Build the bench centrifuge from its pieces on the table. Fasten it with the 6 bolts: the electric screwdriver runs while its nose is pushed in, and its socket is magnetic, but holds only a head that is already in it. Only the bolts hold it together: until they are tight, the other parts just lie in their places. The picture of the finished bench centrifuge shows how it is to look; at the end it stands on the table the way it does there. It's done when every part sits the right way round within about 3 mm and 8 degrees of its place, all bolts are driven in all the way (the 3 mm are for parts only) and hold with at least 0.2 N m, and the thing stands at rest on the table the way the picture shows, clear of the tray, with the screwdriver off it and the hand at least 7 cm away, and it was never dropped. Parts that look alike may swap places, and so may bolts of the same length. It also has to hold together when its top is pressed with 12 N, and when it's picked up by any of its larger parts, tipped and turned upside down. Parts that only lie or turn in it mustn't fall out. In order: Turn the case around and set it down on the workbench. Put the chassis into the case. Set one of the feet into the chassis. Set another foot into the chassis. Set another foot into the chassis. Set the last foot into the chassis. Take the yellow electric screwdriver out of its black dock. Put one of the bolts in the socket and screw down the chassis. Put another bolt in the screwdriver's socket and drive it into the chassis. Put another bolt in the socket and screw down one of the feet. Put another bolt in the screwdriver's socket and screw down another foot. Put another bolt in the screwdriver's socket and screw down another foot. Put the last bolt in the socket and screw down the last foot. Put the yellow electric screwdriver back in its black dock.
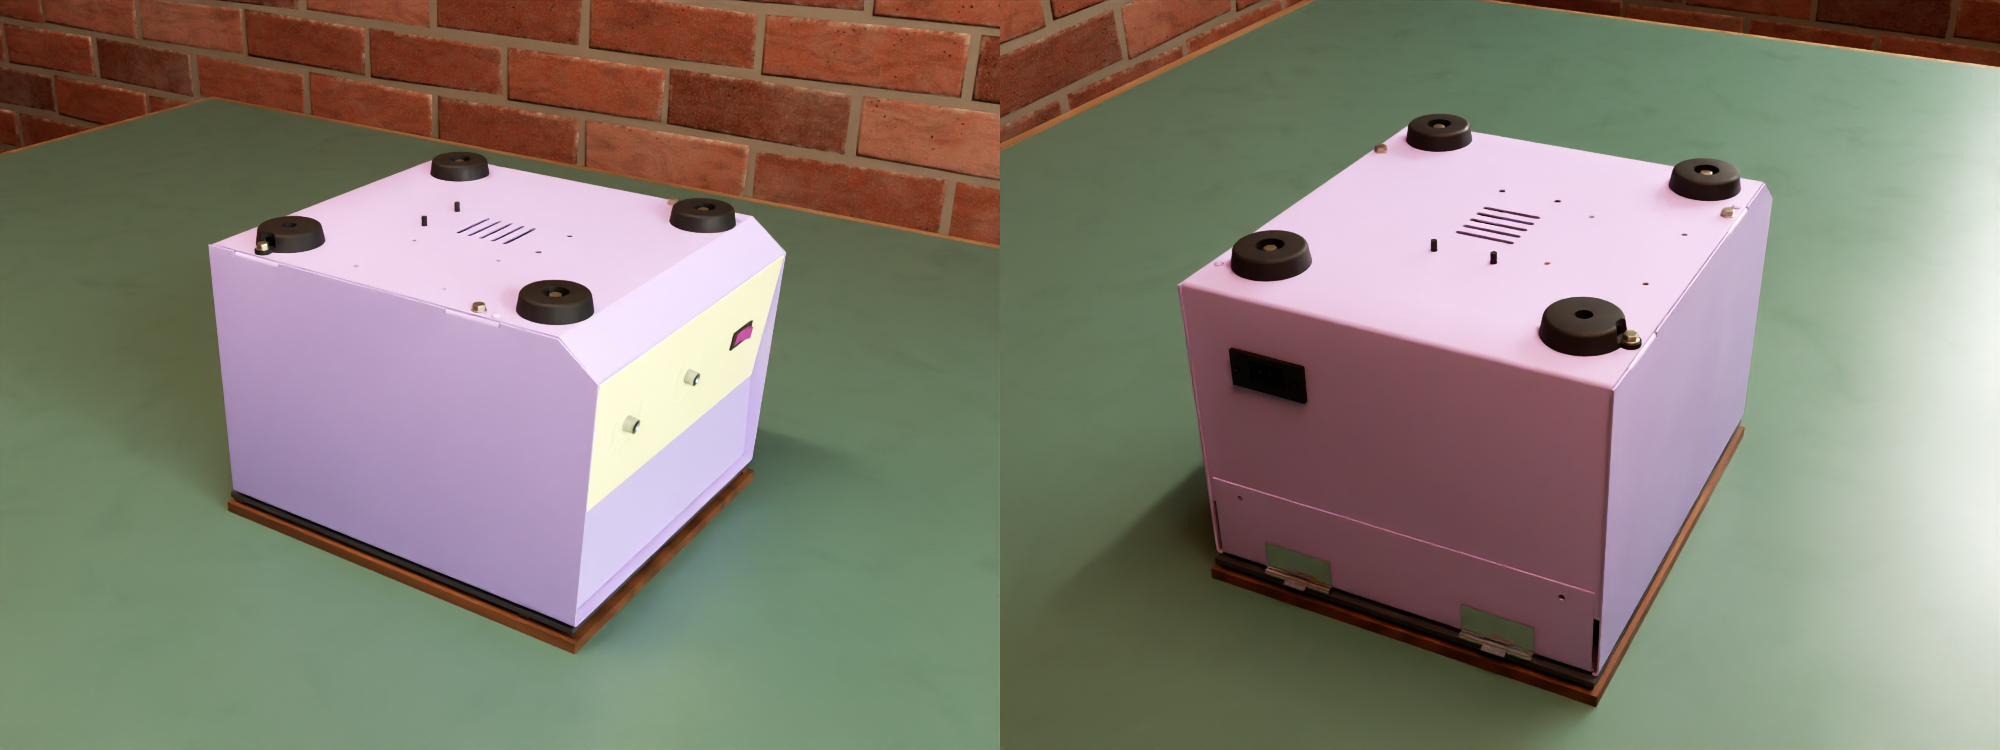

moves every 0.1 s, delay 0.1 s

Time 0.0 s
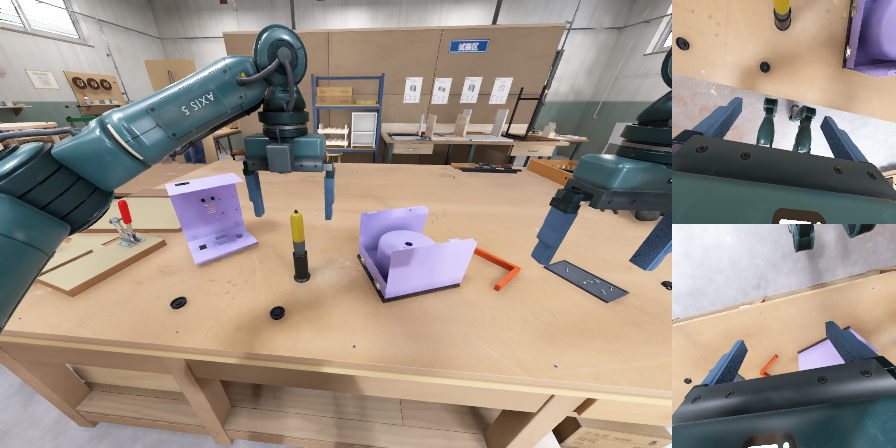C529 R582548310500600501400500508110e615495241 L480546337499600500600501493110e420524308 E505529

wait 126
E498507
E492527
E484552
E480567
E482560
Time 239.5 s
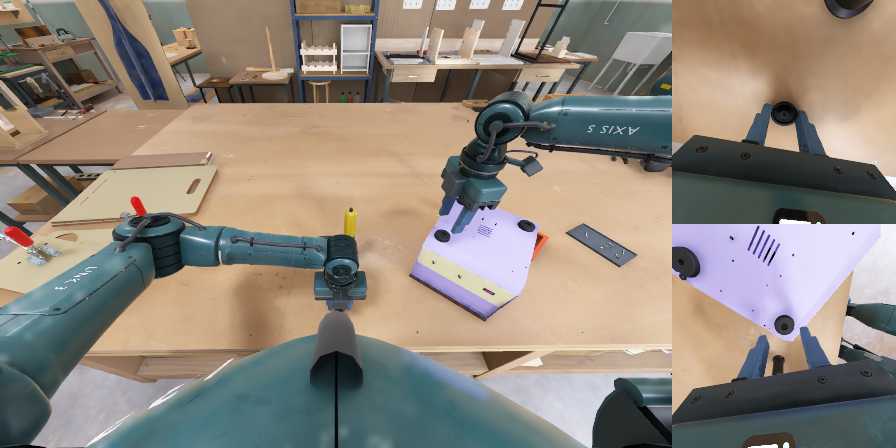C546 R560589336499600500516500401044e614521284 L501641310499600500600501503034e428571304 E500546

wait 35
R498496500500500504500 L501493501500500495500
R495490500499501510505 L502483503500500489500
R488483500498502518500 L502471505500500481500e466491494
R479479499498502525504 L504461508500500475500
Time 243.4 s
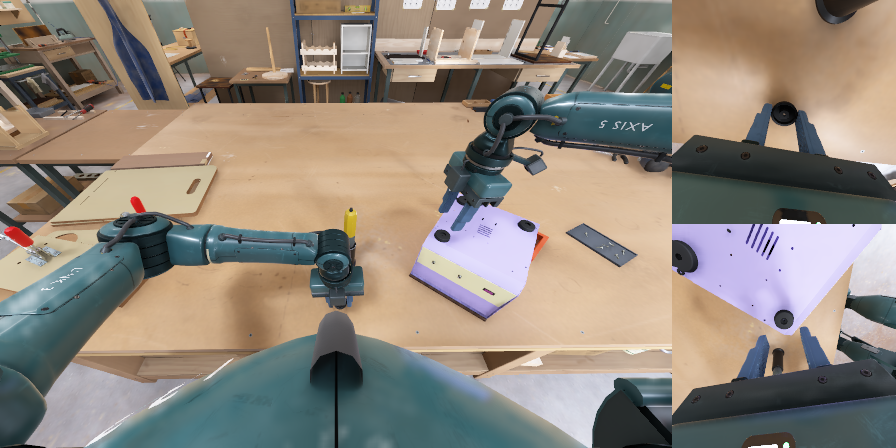C546 R558586336489599499515501401048e616521283 L501636311511599500599489503034e424570304 E500546

R473479499498502529500 L504455511500500471500
R469481500498502530500 L503453513500500470500
R467484500498502530500 L502453515500501470500
R465487500498502530503 L501452516500501470500
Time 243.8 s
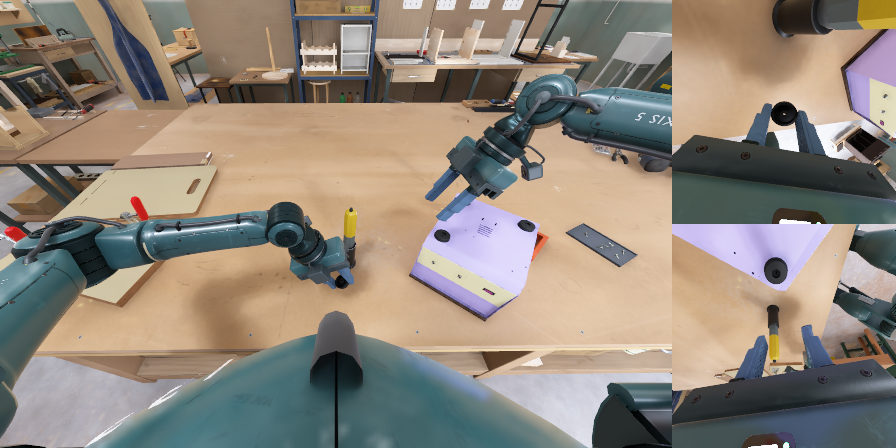C546 R546577336449586497512503401048e621526278 L503617316550586501586450503034e406567297 E500546

R465489500498502530500 L500453516500500470500
R465489500497503530500 L500452518500500470500
R466490500497503530500 L500453519500500470500
R466491499498502530500 L499454519500500470500
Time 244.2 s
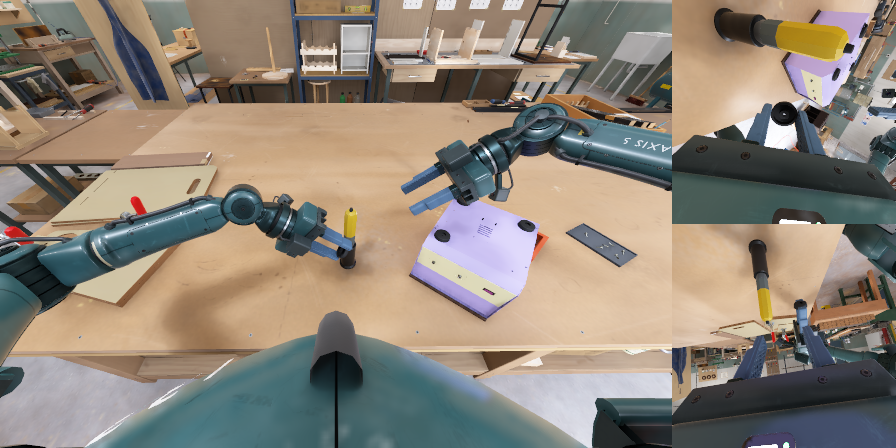C546 R531571336417556496506503400051e623535277 L504597323582557501557418502034e394569287 E500546

R467492499498502530500 L499454519500500470500
R467493499498502530500 L498453520500500469500
R472494500498502527500 L498458518500500473500e512524493
R478495500498502522500 L497467514500500478500
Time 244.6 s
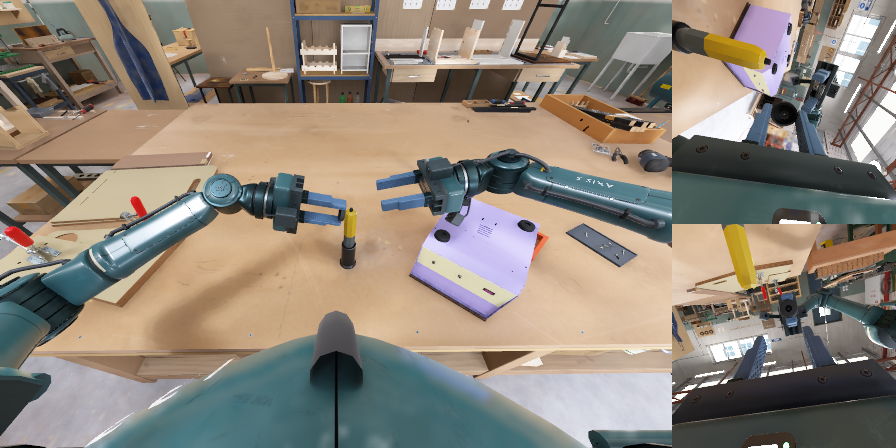C546 R518568335401515498503501400051e621548279 L503577331599517501517401501034e394578281 E500546

R487496499499501514500 L498479508500500486500
R494498499 L499491503
hold
hold
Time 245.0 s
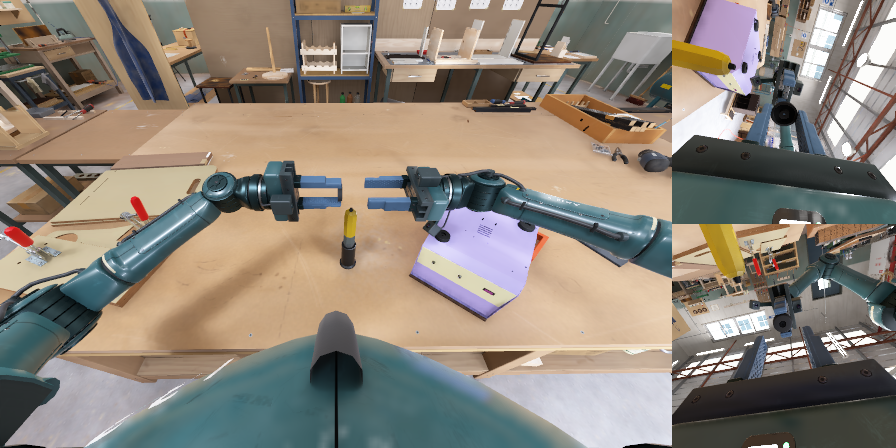C546 R513566335400498499501500400051e618556280 L503569334600501501501400501034e397584280 E500546

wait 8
R496500500
R490500500500500500497
R482501500500500500507
R476501501e489501513
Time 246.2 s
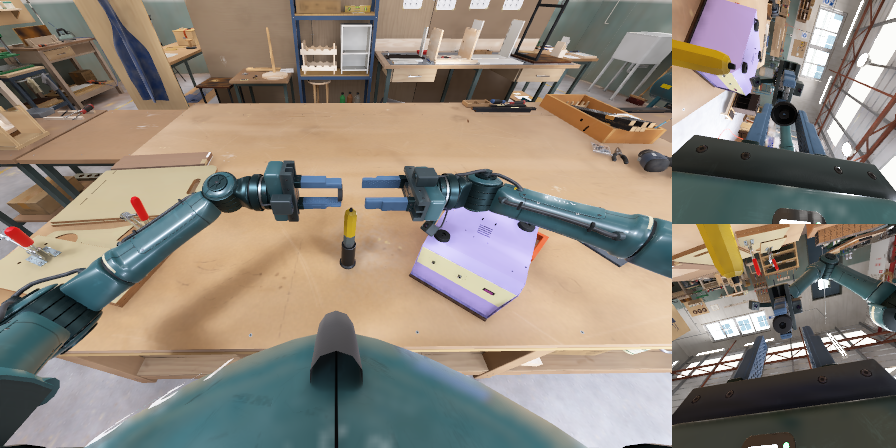C546 R511566335400498499501500400048e618557281 L503569334600501501501400501034e397583280 E500546

R477501500
R482500500
R488500500
R492500500
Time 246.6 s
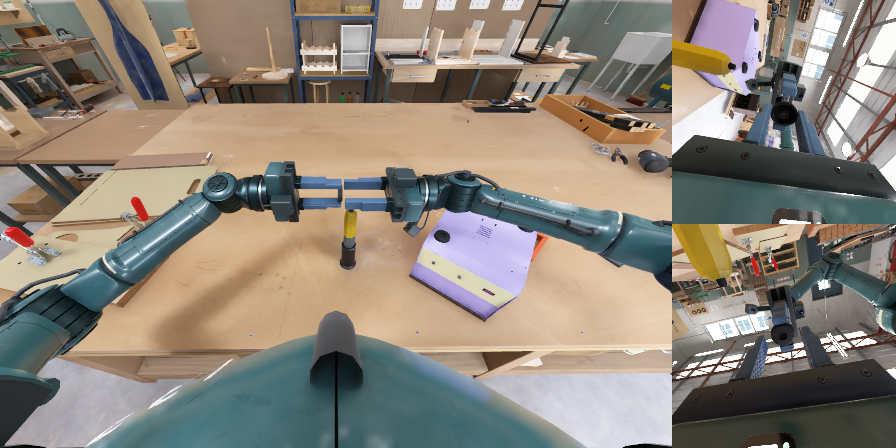C546 R502567335400499499501500400048e613558286 L503569334600501501501400501034e397584280 E500546

R495500500
R498500500
hold
R500500500500500500495
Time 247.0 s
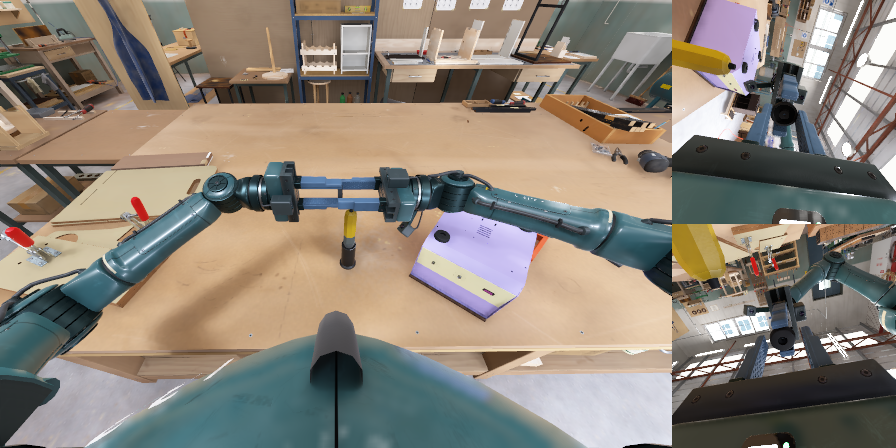C546 R500567335400499499501500400048e612558287 L503569334600501501501400501034e397584280 E500546

hold
R500500500500500500495
hold
R500500500500500500495
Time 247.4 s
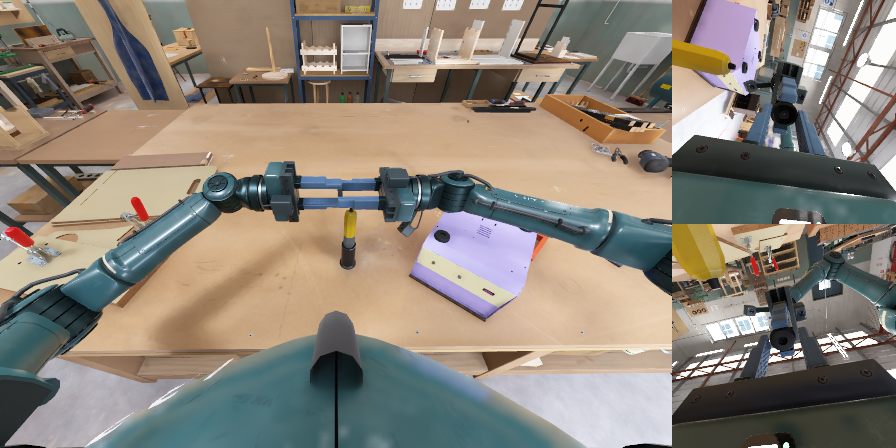C546 R500567335400499499501500400040e612558287 L503569334600501501501400501034e397584280 E500546

hold
R500500499500500500495 L500500501500500499500
hold
hold
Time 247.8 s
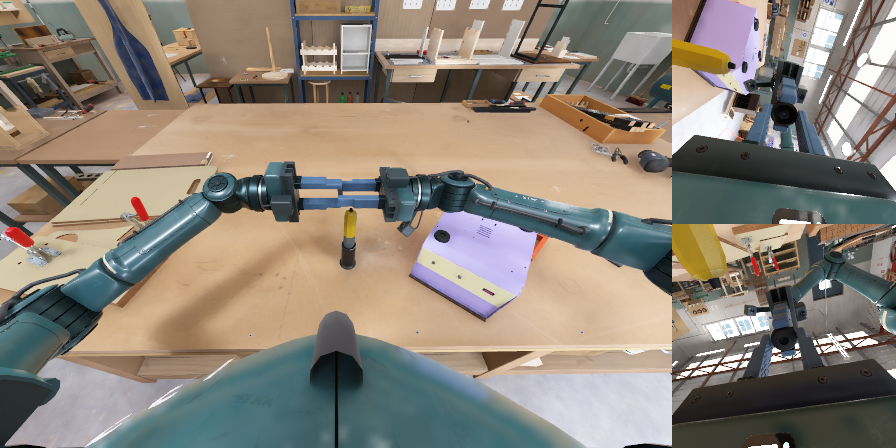C546 R500567335400499499501500400035e612558287 L503569334600501501501400501034e397584280 E500546

hold
R500500499500499500505
hold
hold
hold
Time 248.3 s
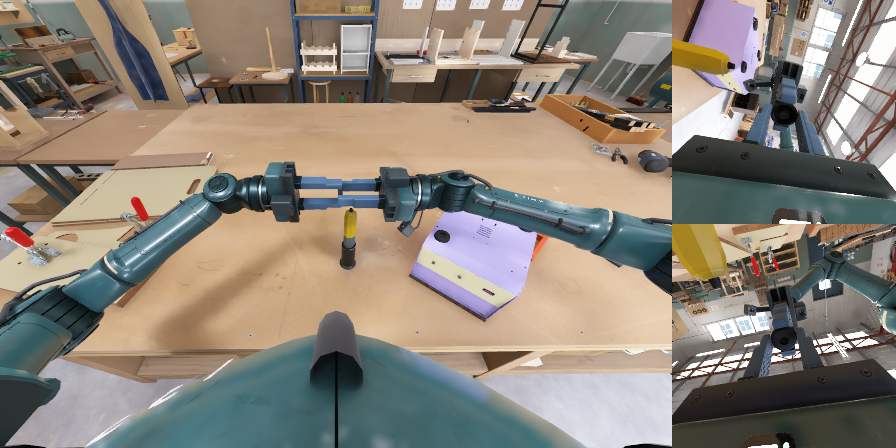C546 R500567335400499499501500400034e612558287 L503569334600500501500400501034e398584280 E500546

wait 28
L500500501500500500515
L500500501500500500513
hold
hold
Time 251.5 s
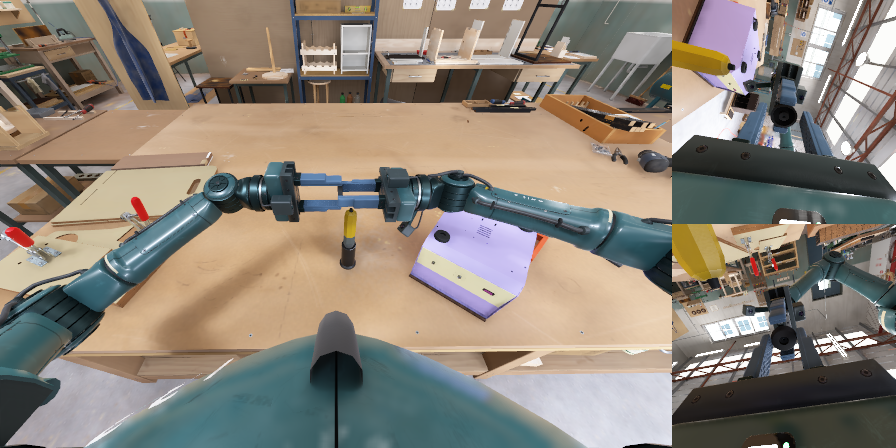C546 R500567335400499499501500400034e612558287 L503569334600500501500400501047e398584280 E500546

hold
R506500501 L495501500
R513500501 L488501500
R524501499501499497500 L484501501500500503500
R534502497503497493500 L484502502500500508504
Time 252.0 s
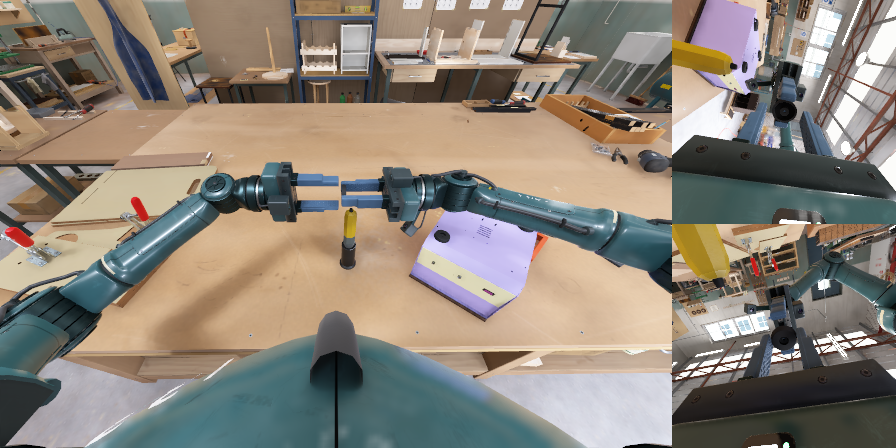C546 R502567335400499499501500400034e613558286 L501570334600500501500400501047e397584279 E500546

R541504494506495486500 L494503503500500515500
R545506491508492479500 L505504505500500521500
R547507488509490475500 L511505506499500525500
R548509486510489475500 L511506507499500527500
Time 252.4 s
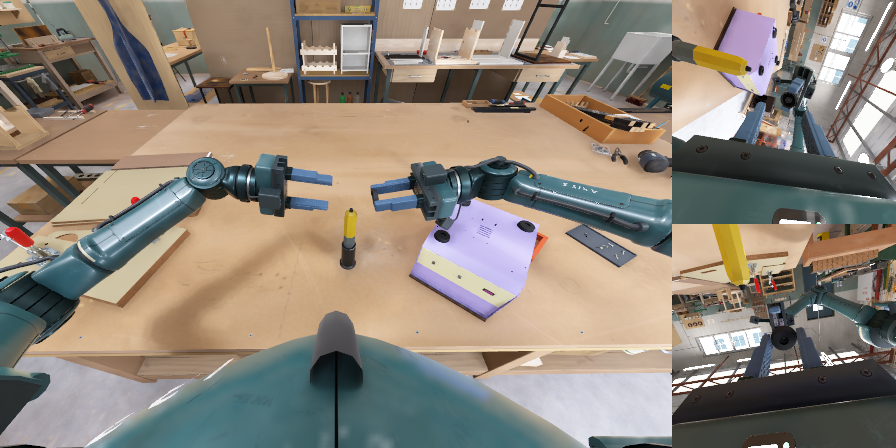C546 R519568333402518492509507401034e621548279 L498571336598520501520402501051e393575283 E500546

R549510485510489474500 L510506507500500527500e511459530
R548511485510490474500 L510506507500499527500
R548510485510490474500 L510505507500499527500
R548509485510489474500e507485484 L510505507500500527500
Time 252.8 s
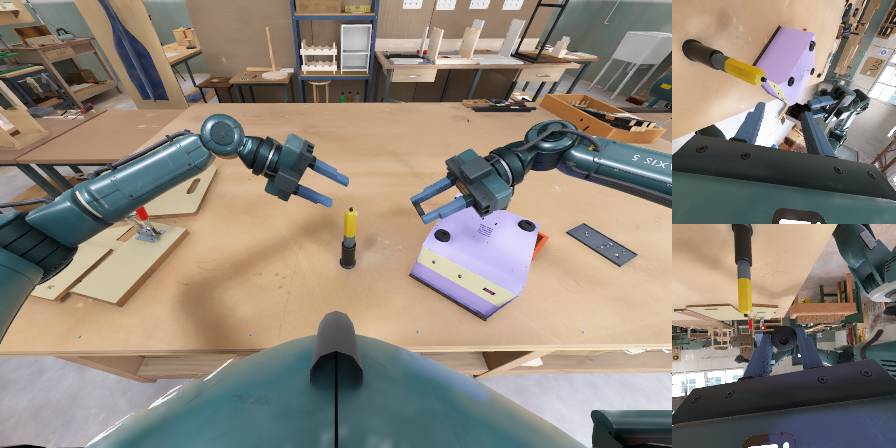C546 R539572326417554484528515405034e626539272 L502573339583556500556417502051e397558295 E500546

R549509485510489474500 L509505507500500527500
R550510486510489474500 L508505506500500527500
R550510486510490474500 L508505506500500527500
R550511486510490474500 L508505507500500527500
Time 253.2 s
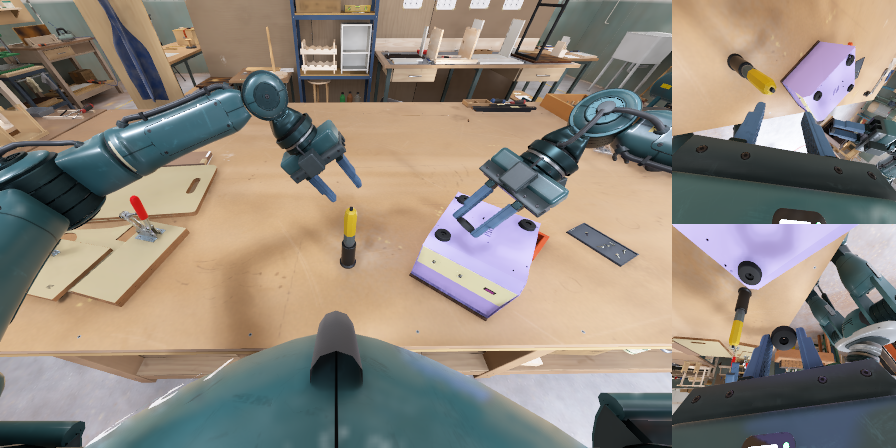C546 R559576320445582484548515413034e629534264 L505575342554584500584446503051e412543306 E500546

R548514486510489474500 L507507507500500527500
R546519486510489475500 L506509505501500526500e549475508
R538519488509491478500 L504508504501500523500
R529516491507493482500 L501506503500500518500
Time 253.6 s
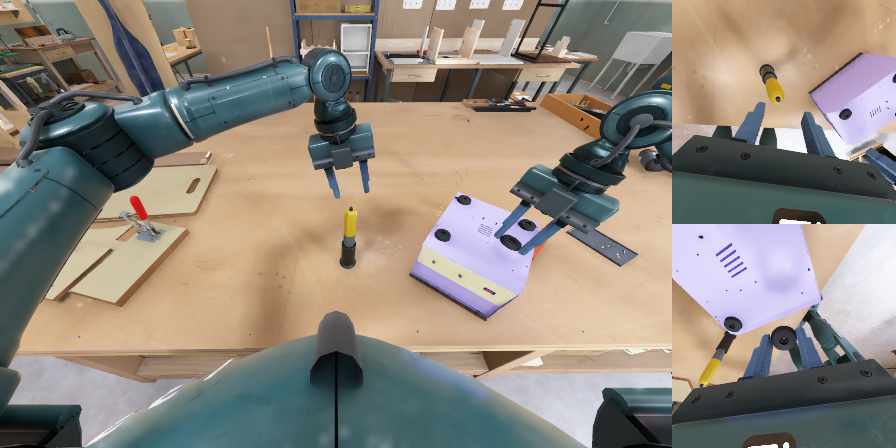C546 R580583314481598493564507423034e632535255 L507578345518598500598482503051e432532311 E500546

R516511495504495489500 L500504501500500511500
L500502501
R501501500500500499500
hold
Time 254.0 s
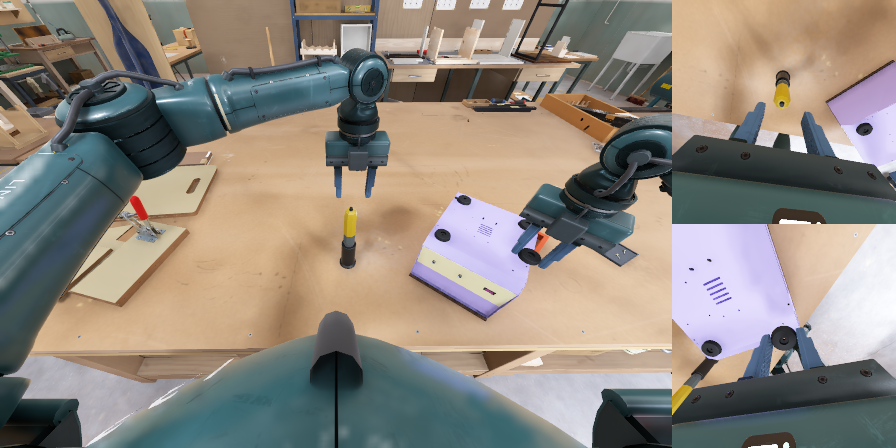C546 R588588311498600499570501428034e633537251 L507579345499600500600501503051e442529311 E500546

hold
hold
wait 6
R500504500
R500511500
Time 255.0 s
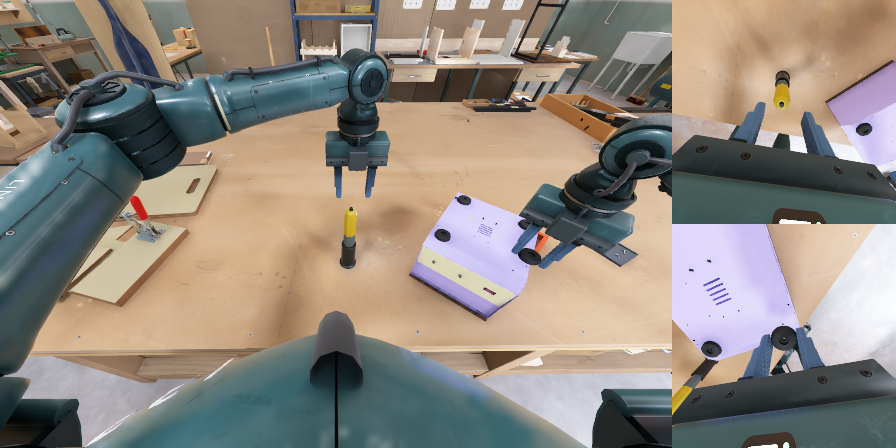C546 R588588312499600499570500428034e633537251 L508579345500600500600500503051e442529312 E500546

R501519500
R502525499
R501523499
R500514500
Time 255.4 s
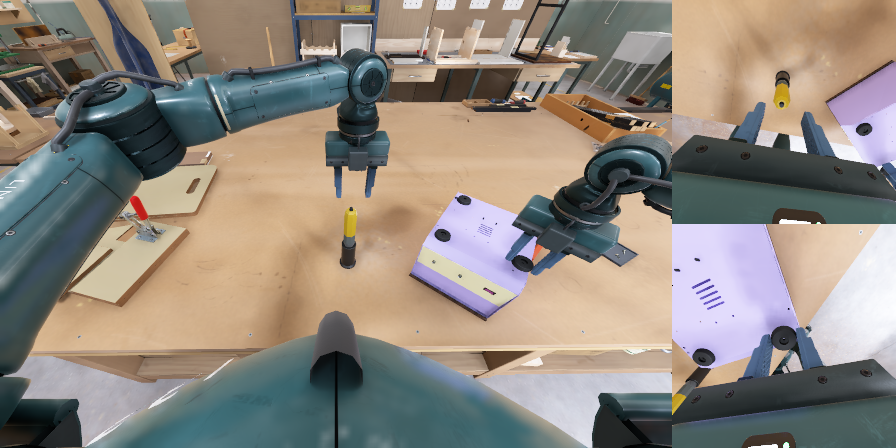C546 R589596311499600499570500428034e633538251 L508579345500600500600500503051e442529312 E500546

R499507500
R500504500
R500502500
hold
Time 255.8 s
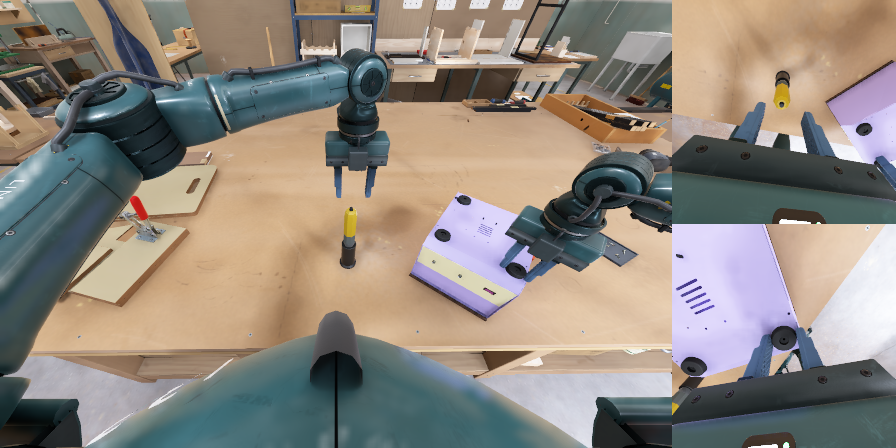C546 R589600311499600499570500428034e633539251 L508579346500600500600500503051e442529312 E500546

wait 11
R500499500
hold
hold
R499500500
R499501500
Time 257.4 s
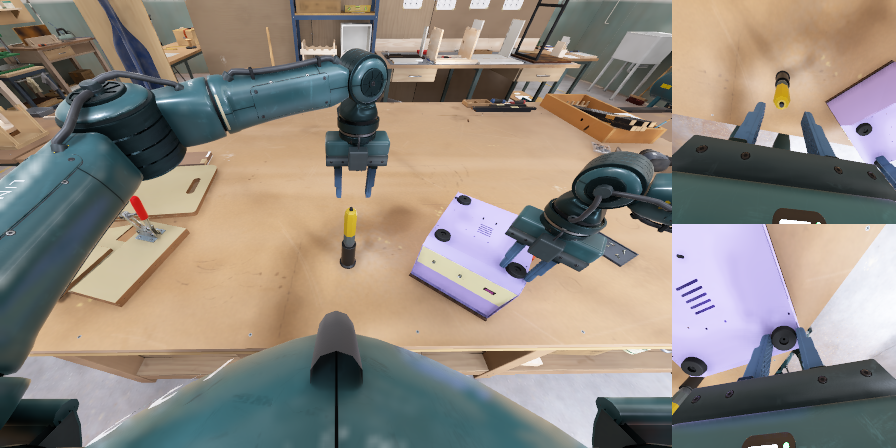C546 R589600311499600499570500428034e633539251 L508579345500600500600500503051e442529312 E500546

hold
R500501500
hold
hold
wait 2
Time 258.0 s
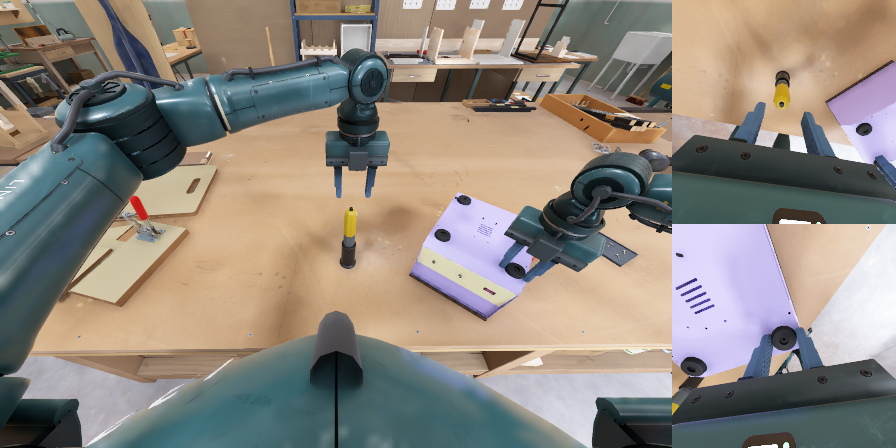C546 R588600311499600499570500428034e633539251 L508579346500600500600500503051e442529312 E500546

hold
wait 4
R500501500500500500514
R500501500500500500510
hold
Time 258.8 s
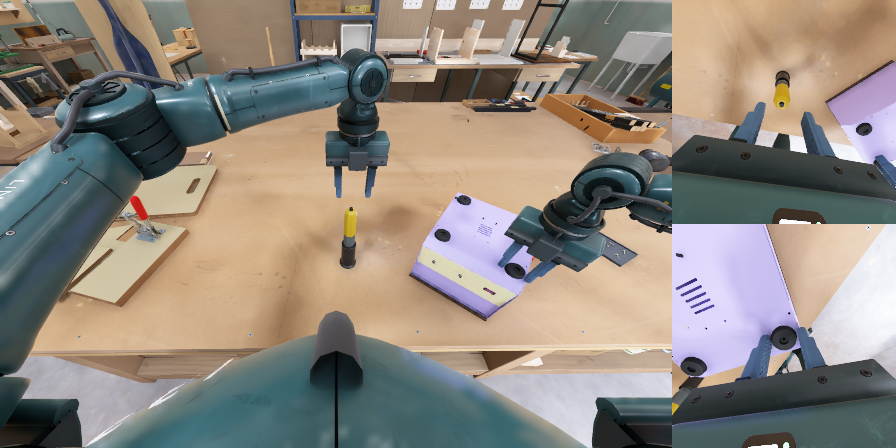C546 R588600311499600499570500428042e633539251 L508579346500600500600500503051e442529312 E500546

R500501500
R500499500
R500492500
R499484501
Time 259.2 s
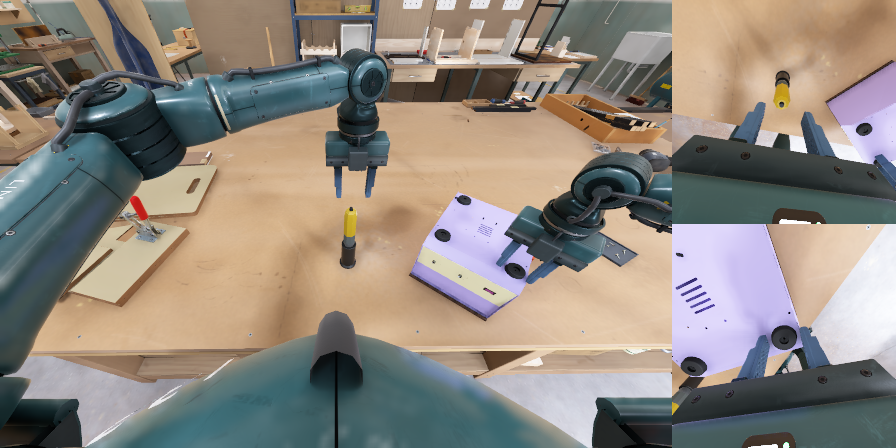C546 R588600311499600499570500428044e633539251 L508579345500600500600500503051e442529312 E500546

R500475501e500493501
R500471500
R500480500
hold
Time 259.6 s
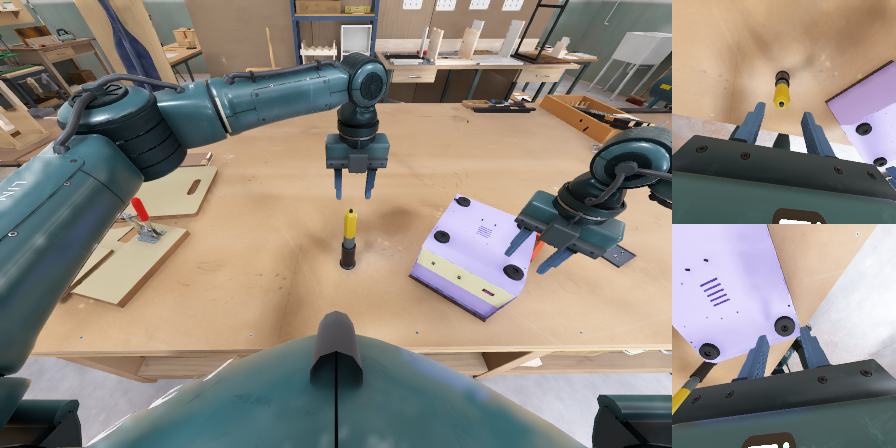C546 R588591312499600499570500428044e633538251 L508580345500600500600500503051e442530312 E500546

L500500500
hold
hold
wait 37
L500501500500500500497
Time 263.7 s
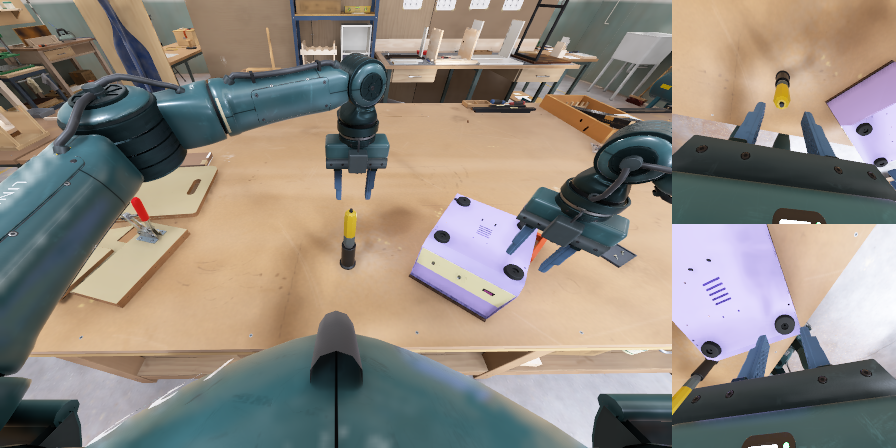C546 R588590312499600499570500428044e633538251 L508580345500600500600500503051e442530312 E500546

L500507499500502500500
L499515498500506500496
L499524497500507500500
L500530497500506500497
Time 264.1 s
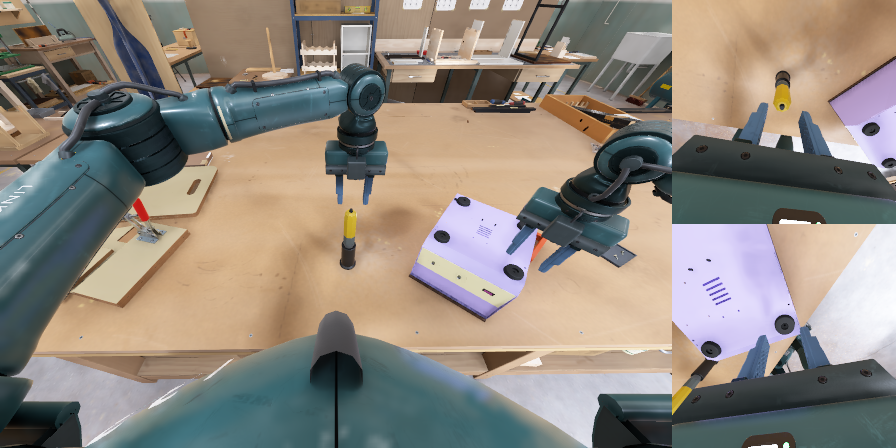C546 R588590312499600499570500428044e633538251 L507585345500600500600500498044e441532312 E500546

L500534497500504500500
L500534499
L500532500
L500528500
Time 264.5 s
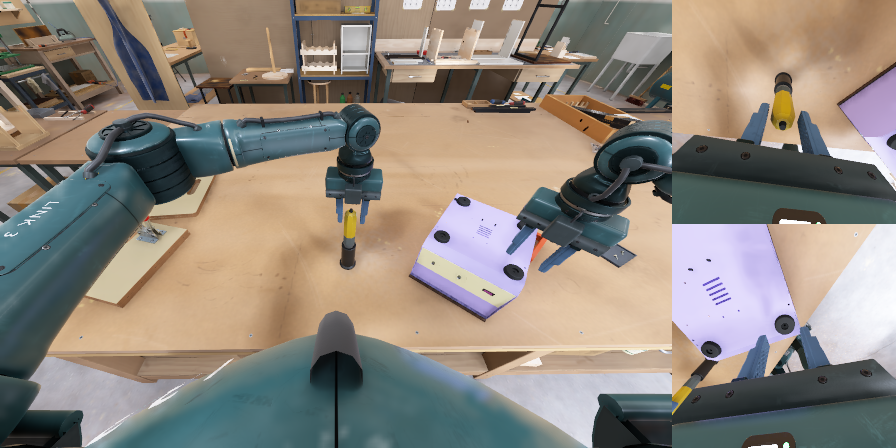C546 R588590312499600499570500428044e633538251 L507599344500600500600500493041e440539312 E500546

L499520500
L499513500500500500503
L499506501
L500502500500500500496
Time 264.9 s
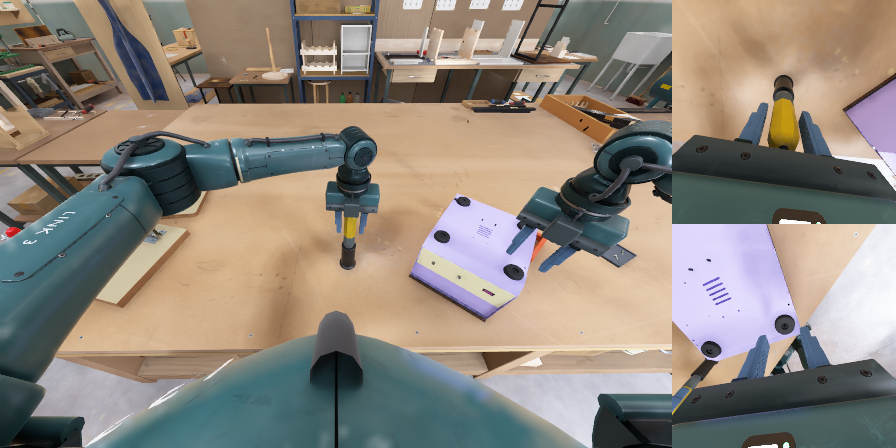C546 R588590312499600499570500428044e633538251 L507607344500600500600500493044e440544312 E500546

L500500500
L500500500500500500460
hold
hold
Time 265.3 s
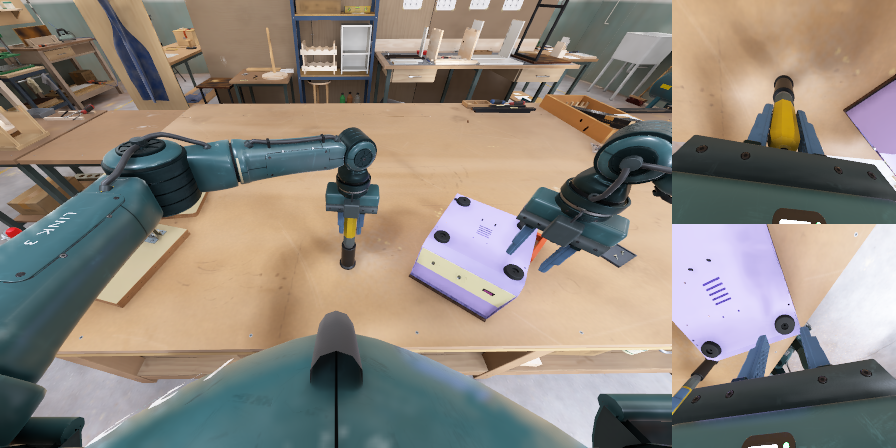C546 R588590312499600499570500428044e633538251 L507607344500600500600500493029e440544312 E500546

hold
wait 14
L501497500
L501489500
L501477500e499486500
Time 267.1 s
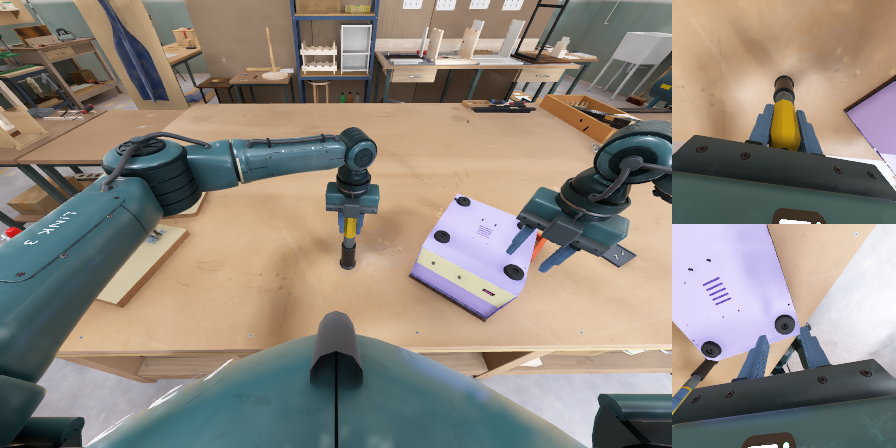C546 R588590312499600499570500428044e633538251 L507606344499600500600501493029e441544312 E500546

Re500499500 L500465500
L501459500e500477500
L500460499
L500455500500501500500
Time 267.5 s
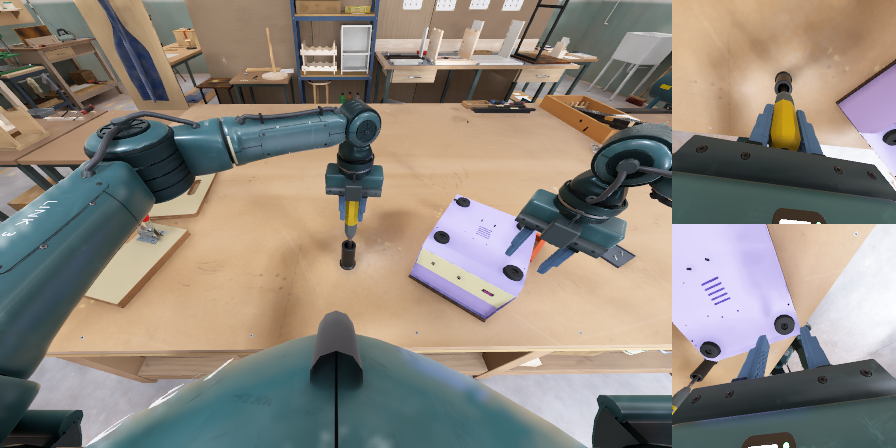C546 R588591311499600499570500428044e633538251 L507593344500600500600500493029e440539312 E500546

L499457499500503500500
L497455499500506500500
L492455495500511500500
L486457490500515500500e487477494
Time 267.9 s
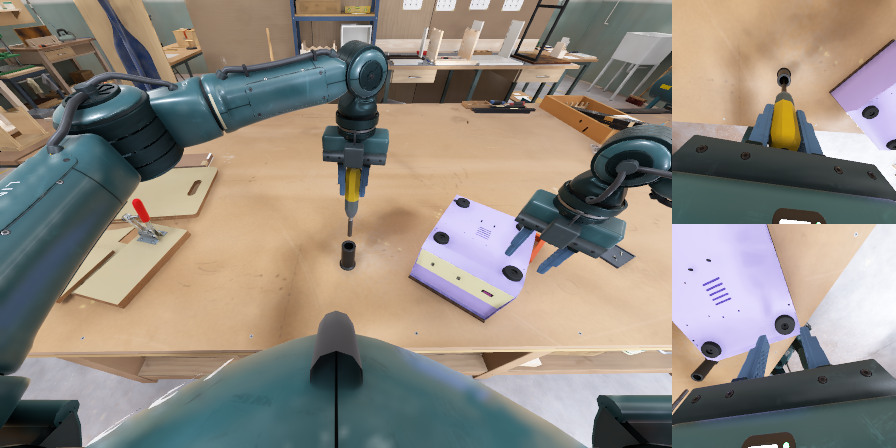C546 R588591312499600499570500428044e633538251 L506574344500600500599500486029e440530311 E500546

L479461485500517500500
L473465481500517500500
R500499500 L468471477500517500500e466481489
Re500498500 L465478475500517500500e462481486
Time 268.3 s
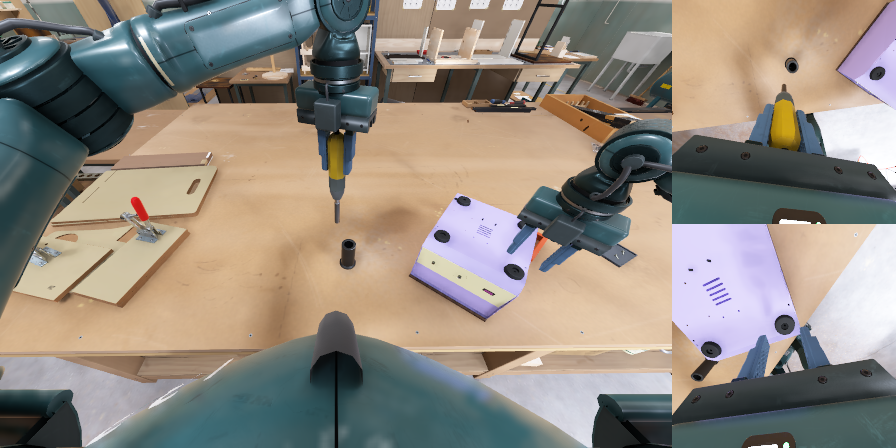C546 R588590312499600499570500428044e633538251 L497557337500600500593500462029e432520309 E500546

L464484473500517500500e460482483
L465488474500516501500e462486482
L470491478499514501500
L478494484499510500500
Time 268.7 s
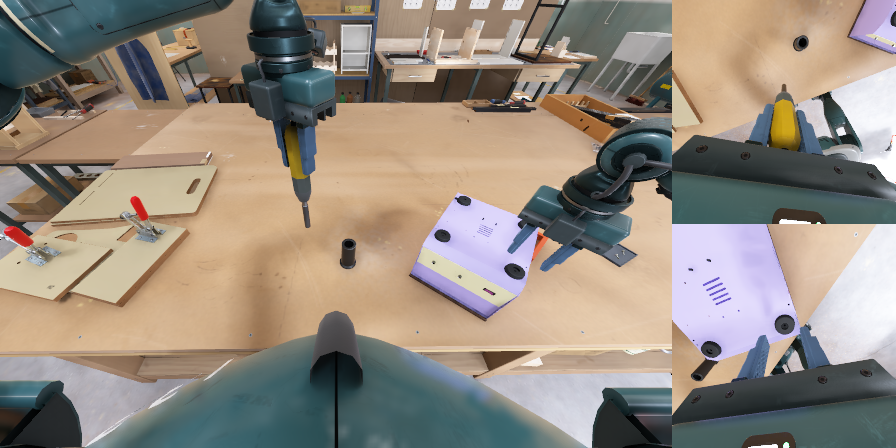C546 R588589312499600499570500428044e633537251 L482550326500600501581501441029e416512302 E500546

L489497492
hold
L500500500
hold
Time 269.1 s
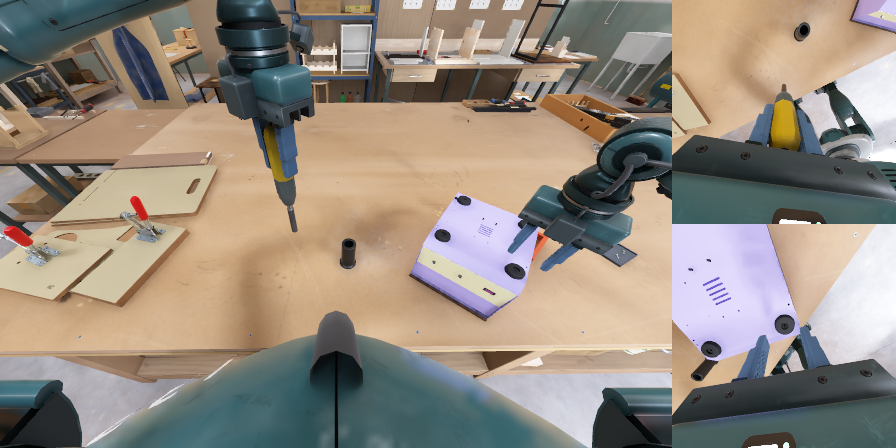C546 R588589312499600499570500428044e633537251 L478549323500600500577500436029e410512299 E500546

hold
hold
B500499500
B500497500
B500494500
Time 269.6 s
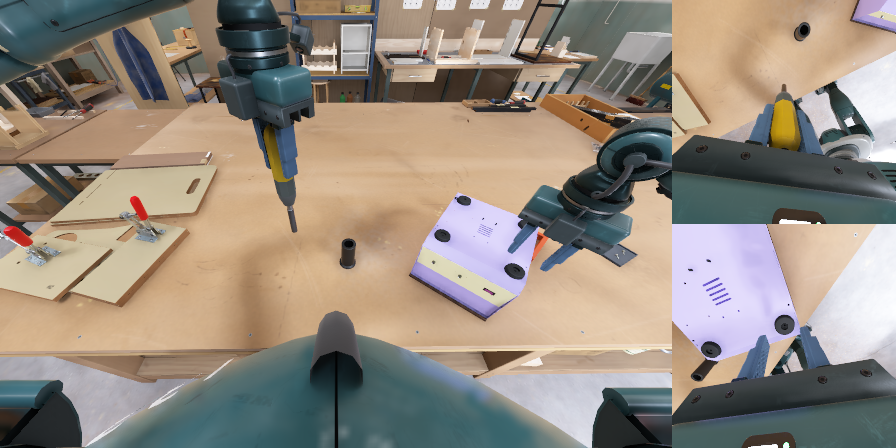C546 R588589312499600499570500428044e633537251 L478549323500600500577500436029e410513299 E500546

B500492500
B500490500
B500488500
B500485500
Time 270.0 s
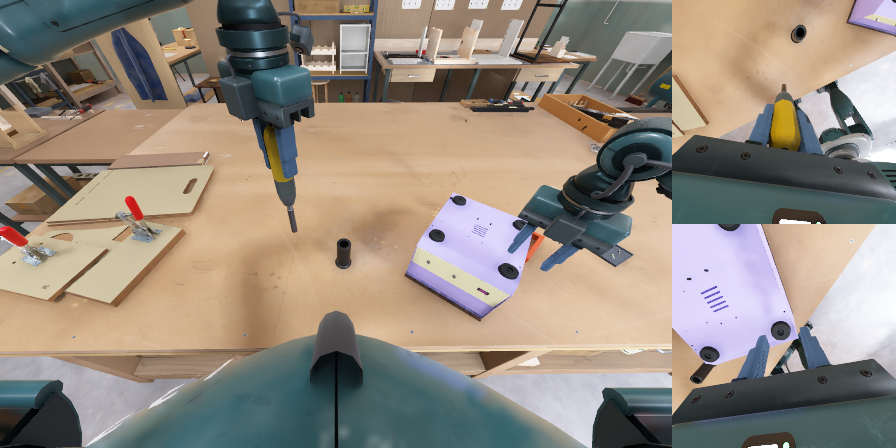C546 R588589312499600499570500428044e633537251 L478549323500600500577500436029e409513299 E500546

B500483500
B500481500
B500480500
B500478500
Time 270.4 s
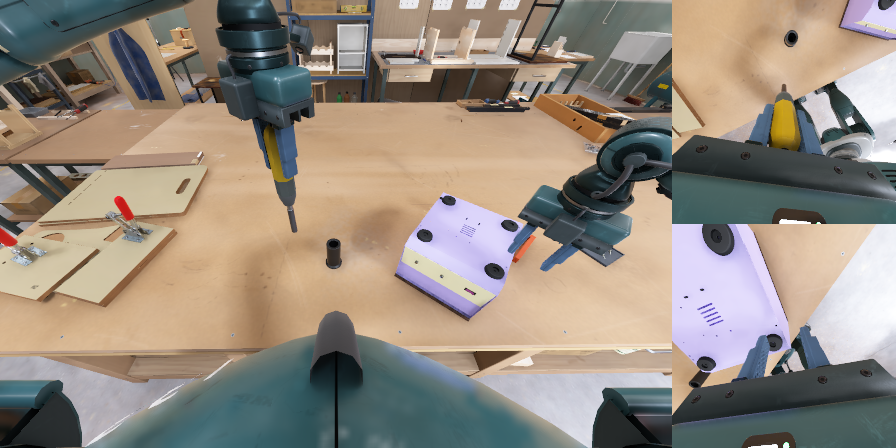C546 R588589312499600499570500428044e632537251 L478549323500600500577500436029e409513299 E500546

B500475500
B500473500
B500472500
B501471500
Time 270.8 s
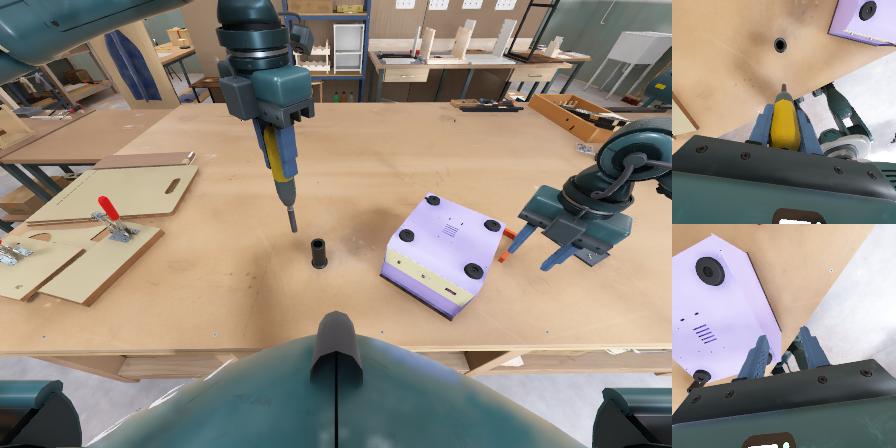C546 R588589312499600499570500428044e632537251 L478549323500600500577500436029e408513299 E500546

B501469500
B500467500
B500465500
B500464500
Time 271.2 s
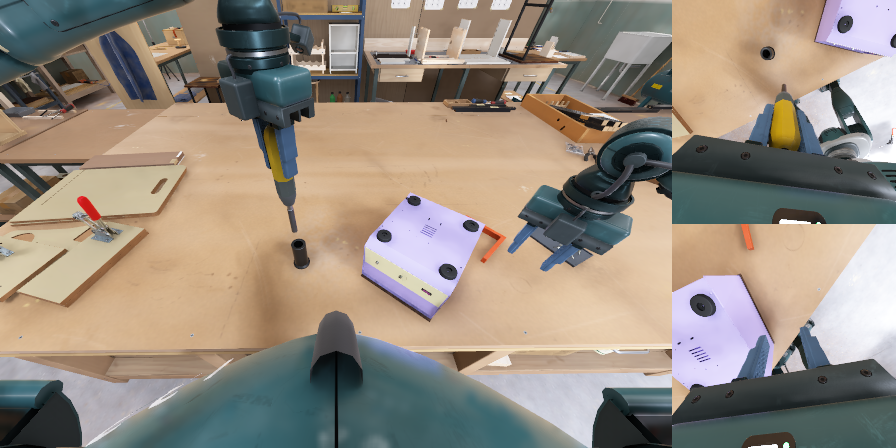C546 R588589311499600499570500428044e631537251 L478549323500600500577500436029e408513299 E500546

B500464500
B500463500
B500462499
B500461499
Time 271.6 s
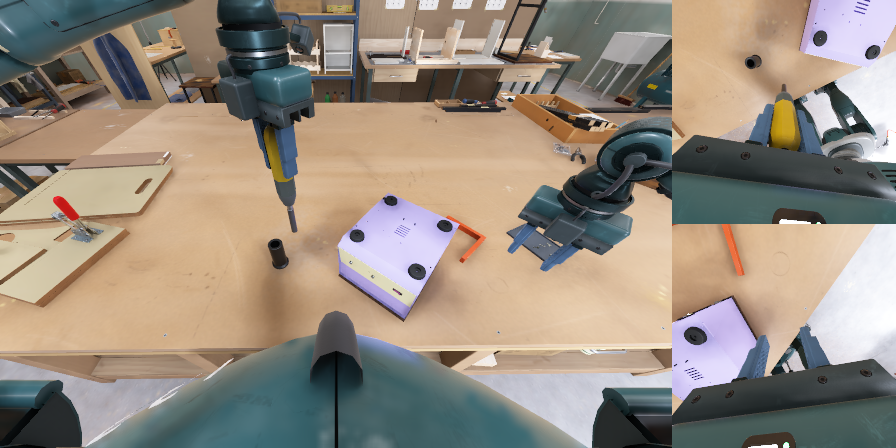C546 R588589312499600499570500428044e631537251 L478549323500600500577500436029e408513299 E500546

B500460500
B500459500
B500459500
B501458500
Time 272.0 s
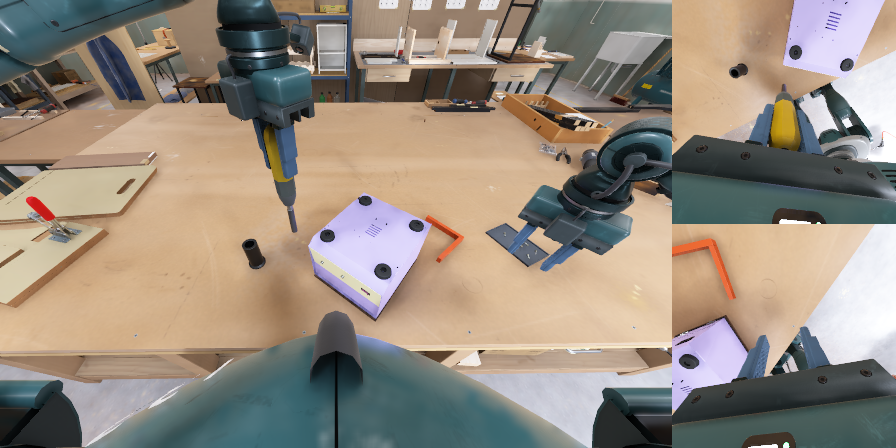C546 R588589311499600499570500428044e631537251 L478549323500600500577500436029e408513299 E500546

B501459500
B500459500
B500459500
B500459500
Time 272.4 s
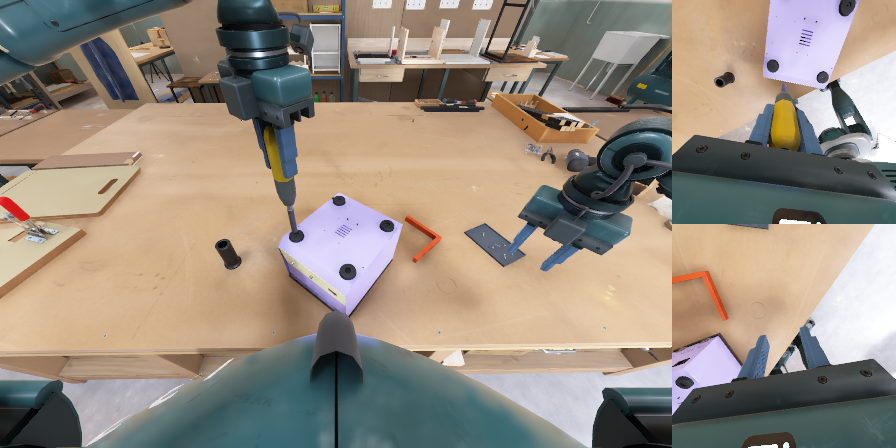C546 R588589311499600499570500428044e631537251 L478549323500600500577500436029e408513299 E500546

B500460500
B500460500
B500461500
B500461500
